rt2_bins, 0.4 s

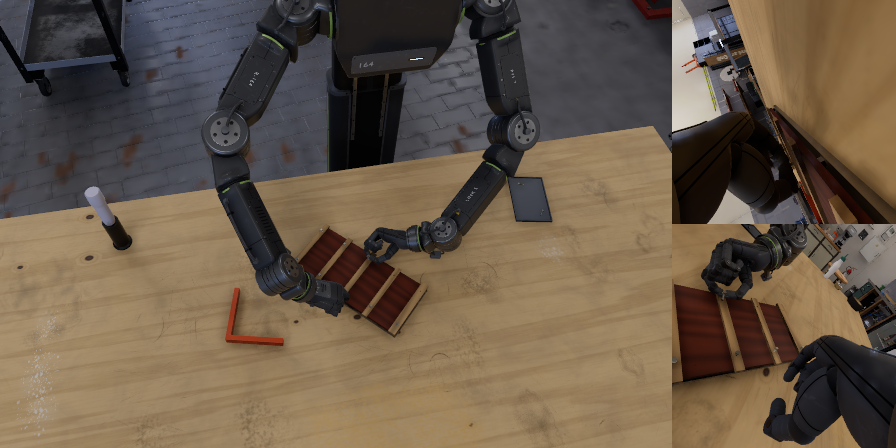R 563 -227 81, 0 0 -100, 12 99 0, 12, tips 14 22 90, 14 56 92, 5 36 62, -8 34 55, -18 33 50. L 436 -108 33, 41 -81 -42, 90 42 6, 0, tips 15 -34 90, 16 -45 92, 6 -37 59, -8 -34 53, -18 -33 47. Base. Camera 1076 -310 1200, -54 10 -84, 18 98 1

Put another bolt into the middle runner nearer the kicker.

0 128 128 127 128 128 128 218 128 128 128 128 128 128 128 128 128 128 128 128 128 128 128 128 128 127 128 128 128 255 128 128 128 128 128 128 128 128 128 128 128 128 128 128 128 128 128 128
